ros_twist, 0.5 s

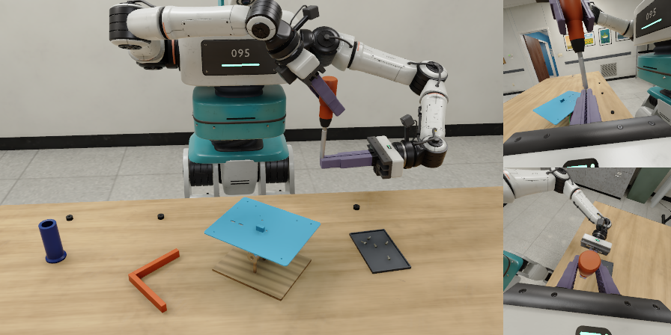R 408 190 1112, -17 62 -76, 97 26 -1, 37. L 409 185 968, 0 -100 -6, -100 0 0, 2. Base. Camera 1356 -65 1503, -87 7 -50, 8 100 0

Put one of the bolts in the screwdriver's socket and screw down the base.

right_twist: {linear: {x: 0.001, y: 0.000, z: 0.001}, angular: {x: 0.00, y: -0.01, z: 0.00}}
right_gripper: {position: 0.028}
left_twist: {linear: {x: -0.001, y: -0.003, z: -0.007}, angular: {x: -0.14, y: 0.00, z: -0.01}}
left_gripper: {position: 0.004}
cmd_vel: {linear: {x: 0.000, y: 0.000}, angular: {z: 0.000}}
